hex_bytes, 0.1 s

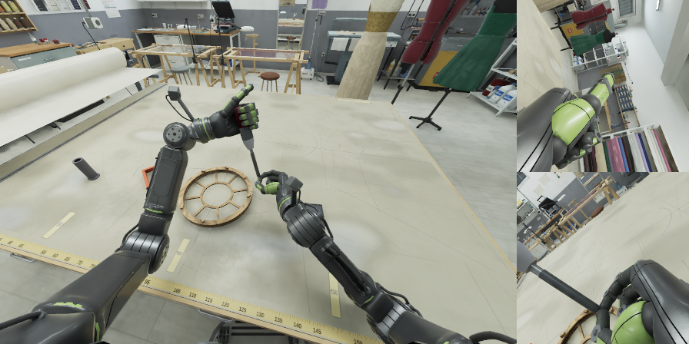R -1 400 369, -81 28 51, 55 8 83, 0, tips 18 41 106, 19 53 107, 7 45 62, -10 43 56, -22 42 51. L 6 190 409, 86 -36 -36, -44 -17 -88, 0, tips 65 -95 79, 22 -35 68, 5 -33 68, -11 -32 68, -29 -45 76. Base. Head 0 45. Camera 1365, 0 71 70, 100 0 0

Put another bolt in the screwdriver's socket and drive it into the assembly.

7FB7F9804800800800FFF800800800800800800800800800800800800800800800800800800800800800FFF800800800800800800800800800800800800800800800800800800800800
